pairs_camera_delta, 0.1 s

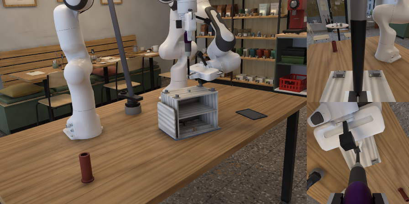R 161 -299 1360, 7 95 30, 9 29 -95, 36. L 180 -123 1419, -89 32 -32, -41 -25 88, 2. Camera 1343, -6 -95 -30

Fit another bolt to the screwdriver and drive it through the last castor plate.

R: position x=+0 y=+0 z=+0 rotation rx=+0.0 ry=+0.0 rz=-0.1 grip=-10 | L: rotation rx=-0.1 ry=+0.0 rz=+0.1 grip=+8
